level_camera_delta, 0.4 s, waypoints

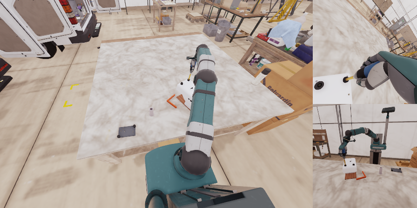R 326 570 820, 4 100 -9, 16 8 98, 28, tips 15 26 124, 24 68 125, 7 69 125. Base. Camera 896, 0 80 59, 100 0 0

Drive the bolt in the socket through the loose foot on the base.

R497499497500500500485t504529490i497485495m500489496 B500500500
